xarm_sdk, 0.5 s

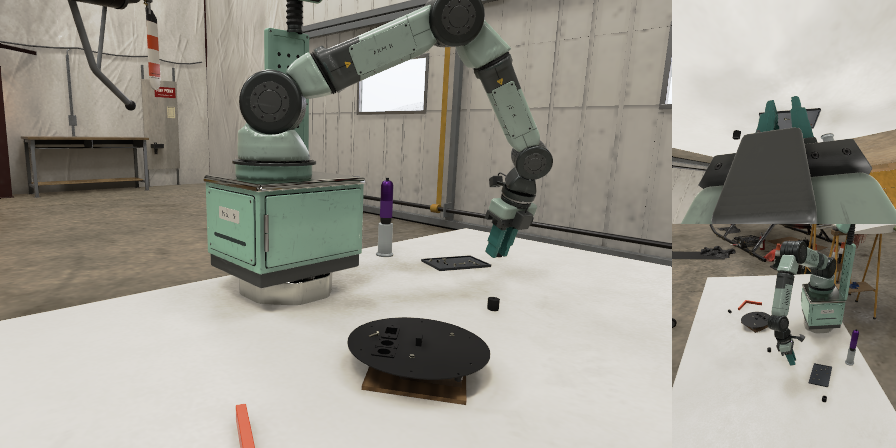R 237 418 831, -31 8 -95, -26 -97 0, 22. Camera 806 -572 1091, -74 65 -19, 66 75 2
arm.set_servo_cartesian([236.7, 417.8, 831.4, 179.8, 18.8, -15.1])
arm.set_gripper_position(199)

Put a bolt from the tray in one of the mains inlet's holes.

arm.set_servo_cartesian([137.0, 481.2, 811.5, 179.8, 7.0, -2.3])
